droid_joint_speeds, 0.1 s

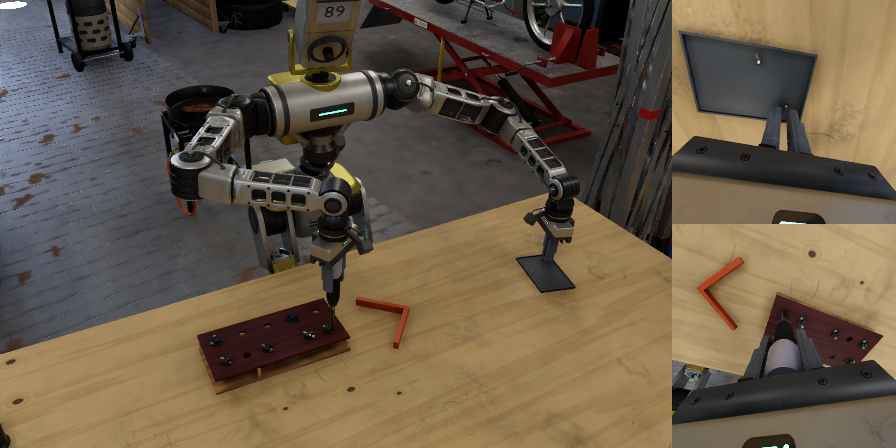R joints 92 38 -95 97 -88 87 25, 463 -157 952, -2 0 -100, 55 -84 -1, 34. L joints 37 69 -52 75 -103 73 -106, 411 505 785, 0 0 -100, -95 30 0, 10. Torso joints 419. Base. Camera 1428 -606 1794, -76 36 -55, 42 91 0

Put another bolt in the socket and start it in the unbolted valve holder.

[0.08, -0.01, 0.04, 0.00, 0.06, 0.11, 0.01, 0.78, 0.00, 0.00, 0.00, 0.01, 0.00, 0.00, 0.00, 0.91, 0.000, 0.000, 0.000, 0.00]
